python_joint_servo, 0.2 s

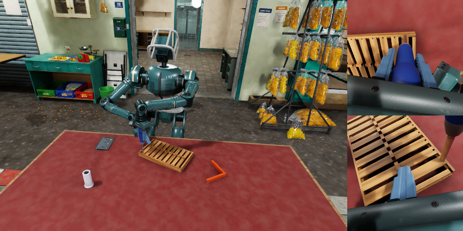R joints 49 36 -75 108 -140 37 19, 475 18 822, 45 67 -59, 83 -56 0, 0. L joints 87 5 -85 59 -95 92 23, 552 1 914, 1 0 -100, -53 -85 0, 36. Torso joints 350. Base. Camera 1544 399 1625, -87 -18 -47, -22 98 3
right.servo_j([0.854, 0.620, -1.310, 1.878, -2.438, 0.648, 0.336])
right.gripper.move(0.000)
left.servo_j([1.518, 0.079, -1.486, 1.033, -1.662, 1.607, 0.396])
left.gripper.move(0.036)
torso.move(0.350)
base.move(0.000, 0.000, 0.000)

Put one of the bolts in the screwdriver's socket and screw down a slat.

right.servo_j([0.857, 0.619, -1.311, 1.875, -2.432, 0.647, 0.333])
left.servo_j([1.506, 0.078, -1.491, 1.027, -1.666, 1.596, 0.391])
left.gripper.move(0.000)
